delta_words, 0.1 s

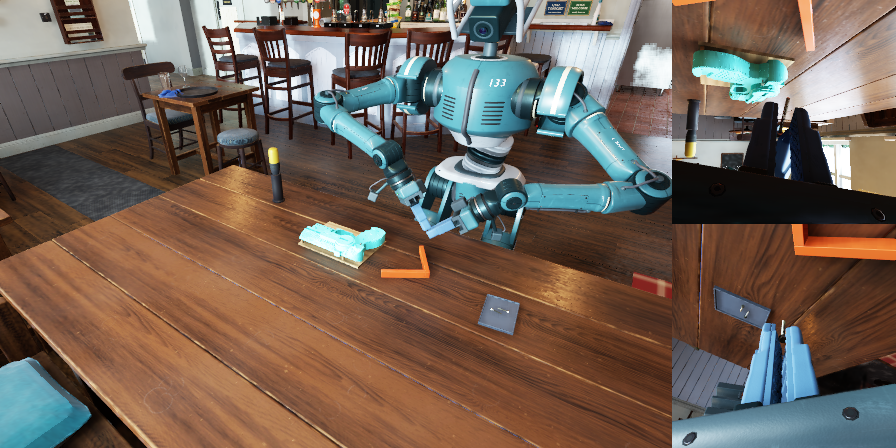R 221 530 883, 47 81 -35, 0 40 92, 6. L 240 545 871, -78 60 20, -37 -18 -91, 12. Base. Camera 1443, -1 51 86, 100 3 0

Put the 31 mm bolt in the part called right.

R right 0 close 6 L right 14 up 10 near 4 B500500500
